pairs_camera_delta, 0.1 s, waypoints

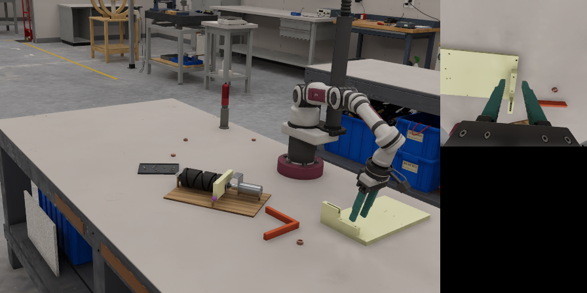R 383 189 1425, -19 84 51, -80 17 -58, 36. Camera 699, 4 -95 -32

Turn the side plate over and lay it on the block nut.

position x=-6 y=+17 z=+11 rotation rx=-0.5 ry=+0.0 rz=-0.3
